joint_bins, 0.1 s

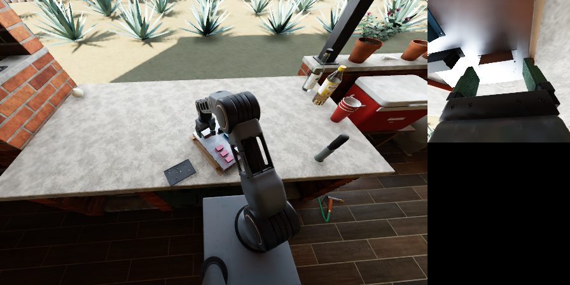R joints -19 47 84 -1 49 167, 565 169 72, 1 0 -100, -53 85 -1, 85. Torso joints 458. Base. Head -4 54. Camera 13 161 716, 59 -4 -81, -7 -100 0

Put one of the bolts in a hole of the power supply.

128 127 128 128 129 128 230 128 128 128 128 128 128
